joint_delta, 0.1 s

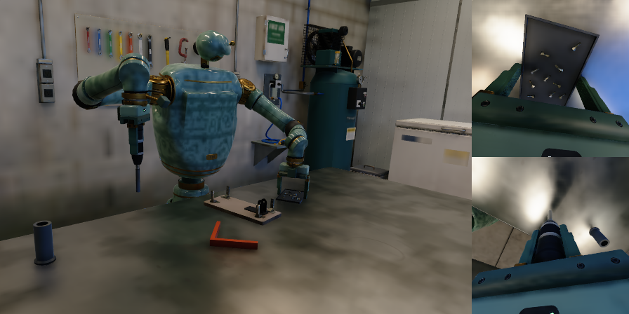R joints 85 75 -59 88 135 -134 16, 467 -510 256, 0 0 -100, 71 -70 0, 33. L joints 63 27 -69 88 93 -110 27, 505 141 13, 0 0 -100, 89 45 0, 96. Torso joints 283. Base. Camera 1353 -945 447, -72 66 -21, 67 75 4

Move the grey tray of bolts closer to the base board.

R501501500501501499501467 L501501500501502498501514 B500500500
